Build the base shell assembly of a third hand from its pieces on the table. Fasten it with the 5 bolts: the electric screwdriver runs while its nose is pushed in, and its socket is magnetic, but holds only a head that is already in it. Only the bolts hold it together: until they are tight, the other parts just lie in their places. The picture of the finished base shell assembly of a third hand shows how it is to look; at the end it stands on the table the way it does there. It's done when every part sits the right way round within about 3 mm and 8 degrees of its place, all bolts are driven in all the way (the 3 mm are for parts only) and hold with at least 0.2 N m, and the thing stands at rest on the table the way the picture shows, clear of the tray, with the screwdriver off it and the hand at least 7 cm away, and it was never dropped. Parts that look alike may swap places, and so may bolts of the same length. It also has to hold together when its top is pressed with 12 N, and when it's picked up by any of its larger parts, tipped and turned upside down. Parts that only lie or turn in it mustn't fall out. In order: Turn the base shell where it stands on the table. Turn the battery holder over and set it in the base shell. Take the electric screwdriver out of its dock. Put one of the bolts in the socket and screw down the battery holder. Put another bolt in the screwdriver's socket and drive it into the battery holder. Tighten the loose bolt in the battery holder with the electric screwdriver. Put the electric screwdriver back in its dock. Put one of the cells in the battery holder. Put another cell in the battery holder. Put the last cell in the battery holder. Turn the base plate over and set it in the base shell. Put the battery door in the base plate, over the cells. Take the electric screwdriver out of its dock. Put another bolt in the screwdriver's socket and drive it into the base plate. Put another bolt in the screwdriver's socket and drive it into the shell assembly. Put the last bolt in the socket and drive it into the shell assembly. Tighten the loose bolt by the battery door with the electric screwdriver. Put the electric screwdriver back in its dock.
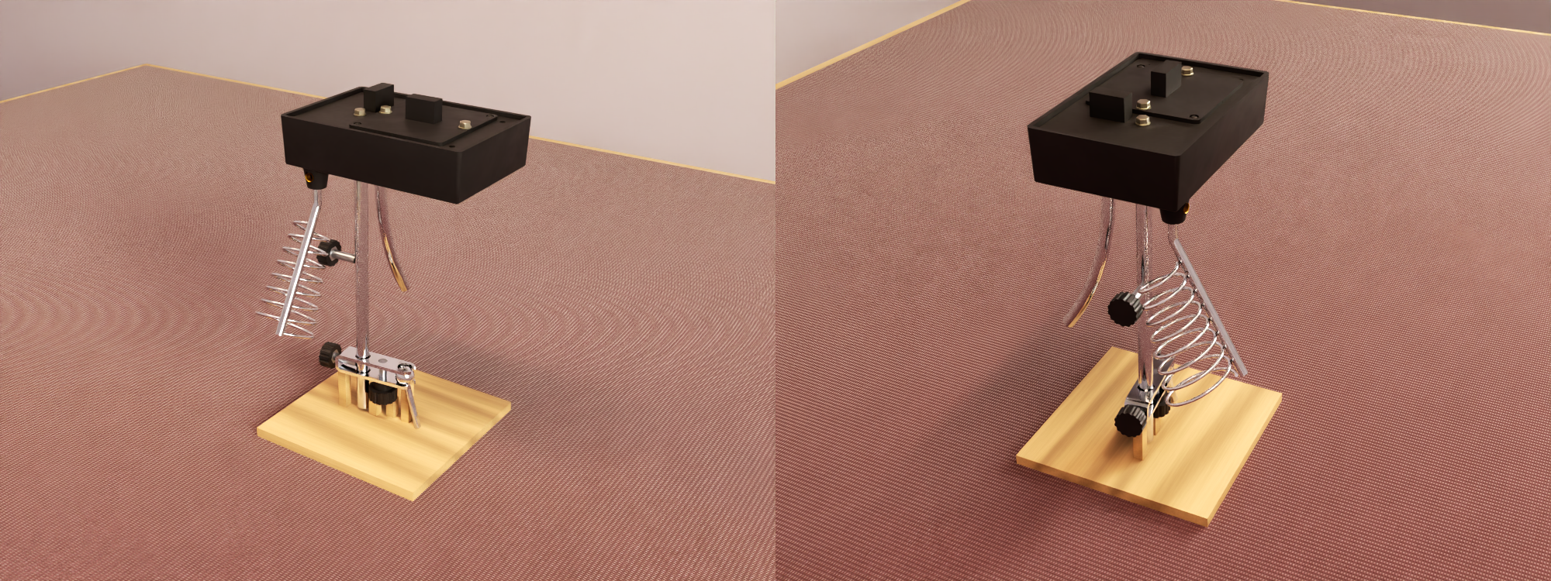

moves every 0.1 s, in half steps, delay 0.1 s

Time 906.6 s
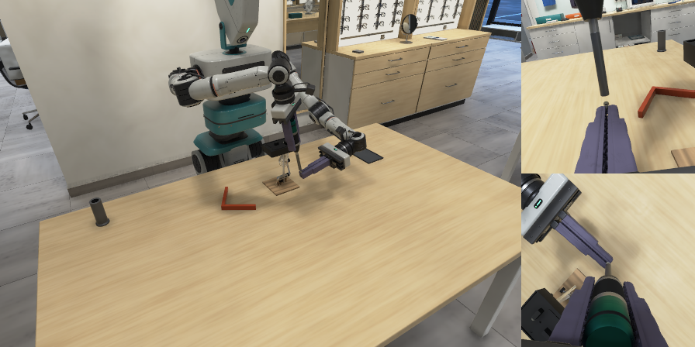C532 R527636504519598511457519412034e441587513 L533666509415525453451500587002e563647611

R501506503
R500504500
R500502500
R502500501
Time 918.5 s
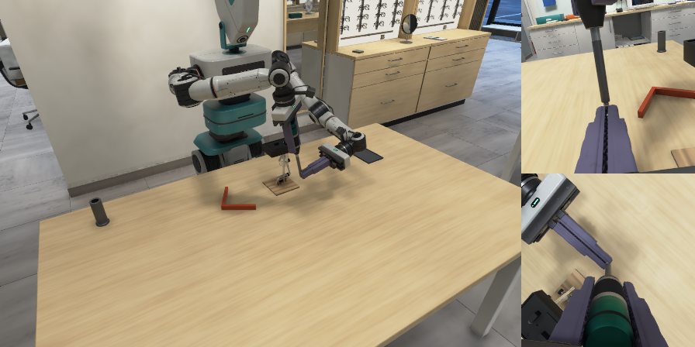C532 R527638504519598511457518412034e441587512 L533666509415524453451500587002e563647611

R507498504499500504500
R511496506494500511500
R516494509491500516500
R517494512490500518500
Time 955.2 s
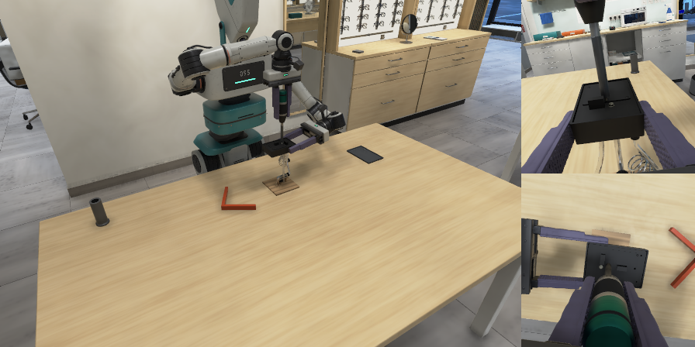C532 R517624542499600500413499451034e446568521 L519655545414517451450499587075e566661650

R500508500
R500508500
hold
R498506499
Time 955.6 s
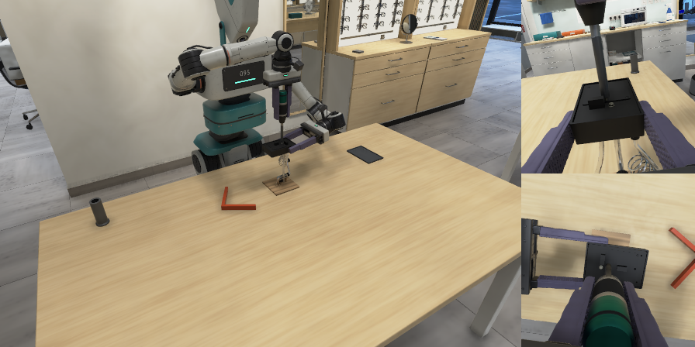C532 R517625543499600500413499451034e446568521 L519655545414517451450499587075e566661650

hold
R501504498
hold
hold
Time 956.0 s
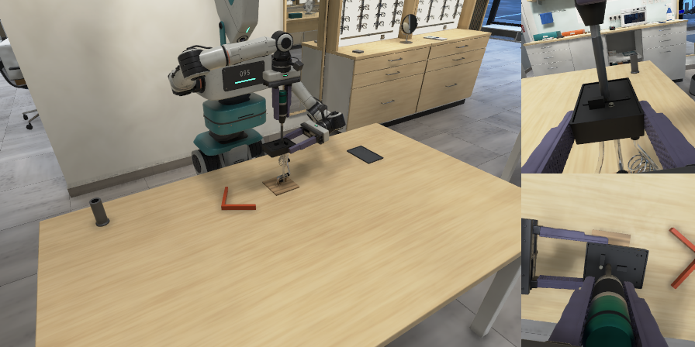C532 R517625542499600500413499451034e446568521 L519655545414517451450499587075e566661650

hold
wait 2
R500506500
R500504500
R501502498
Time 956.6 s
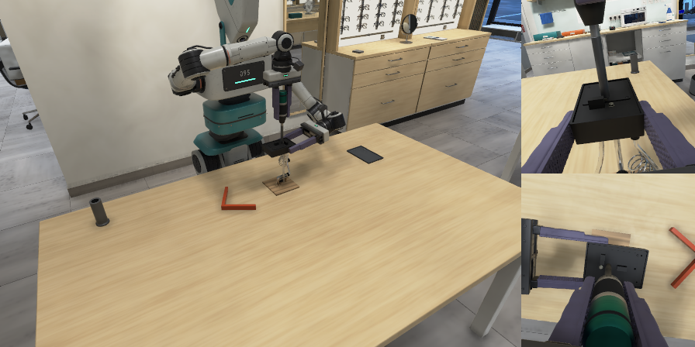C532 R517625542499600500413499451034e446568521 L519655545414517451450499587075e566661650

R501500498
R498498499
hold
hold
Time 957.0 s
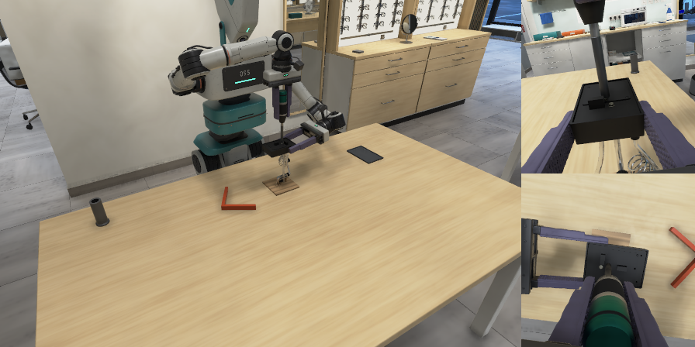C532 R517624542499600501413499451034e446568521 L519655545414517451450499587075e566661650

hold
hold
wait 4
R500496500
R500494500
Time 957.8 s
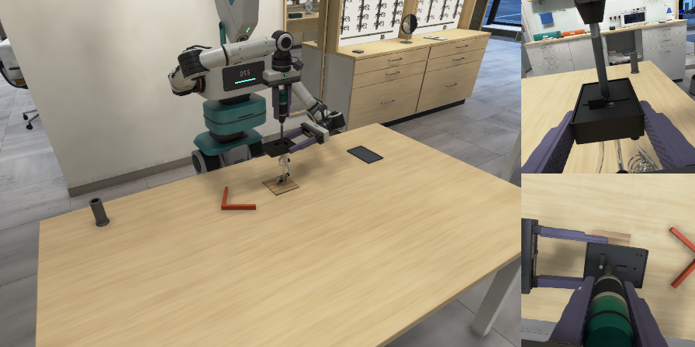C532 R517624542499600501413499451034e446568521 L519655545414517451450499587075e566661650

hold
hold
hold
hold
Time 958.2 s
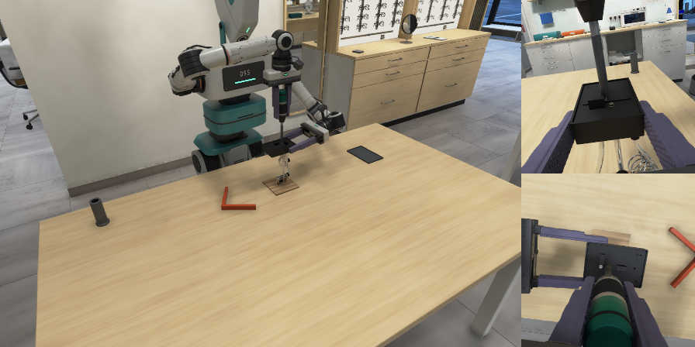C532 R516624542499600500413499451034e446568521 L519655545414517451450499587075e566661650

hold
hold
hold
hold
hold
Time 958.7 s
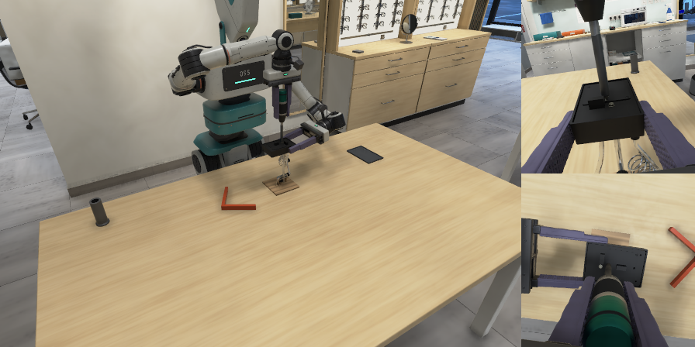C532 R516624542499600500413499451034e446568521 L519655545414517451450499587075e566661650

R500502500
R501504498
R501502498
hold
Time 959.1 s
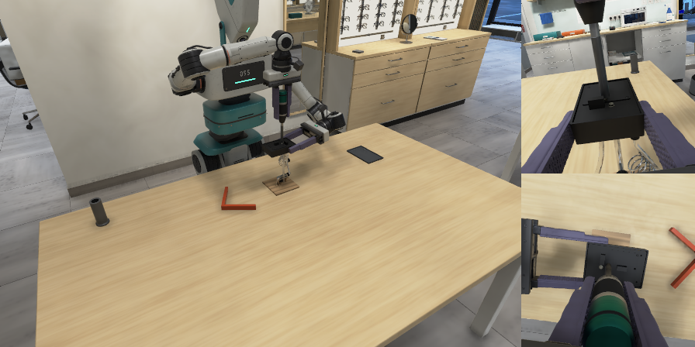C532 R517624542499600501413499451034e446568521 L519655545414517451450499587075e566661650

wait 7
R500500500
R500502500
R502504501
R502508501
R500510500
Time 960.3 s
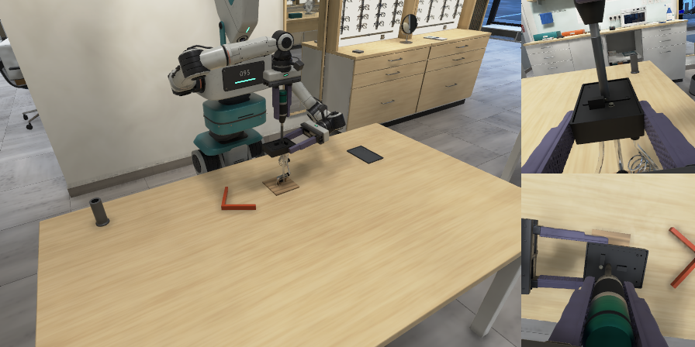C532 R517625542498600500413499451034e447568521 L519655545414517451450499587075e566661650

hold
R499508497
hold
hold
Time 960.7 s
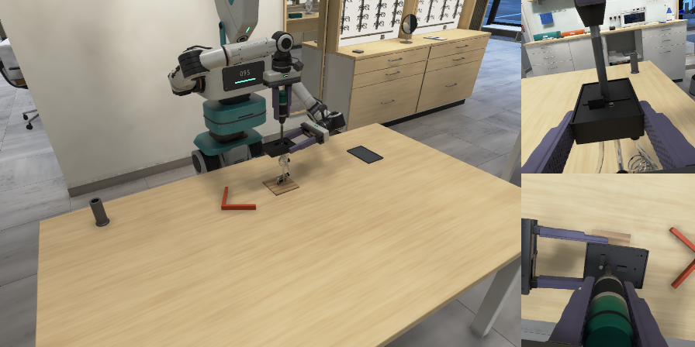C532 R517625542499600501413499451034e446568521 L519655545414517451450499587075e566661650

R501506498
R503506499
R502506501
hold
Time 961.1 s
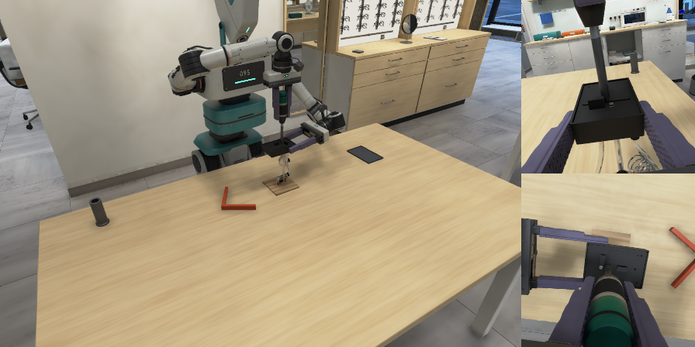C532 R517625542498600501413499451034e446569521 L519655545414517451450499587075e566661650

R499508502
hold
hold
R501506498
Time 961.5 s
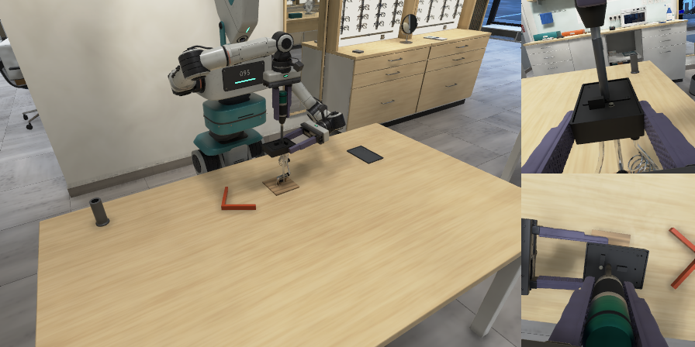C532 R517625543499600500413499451034e446568521 L519655545414517451450499587075e566661650

R501502498
R501500498
R501498498
R501498498
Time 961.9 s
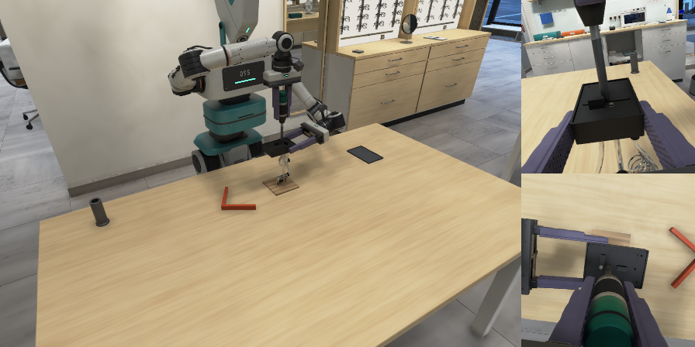C532 R517625542499600501413499451034e446568521 L519655545414517451450499587075e566661650

hold
R498498499
hold
hold
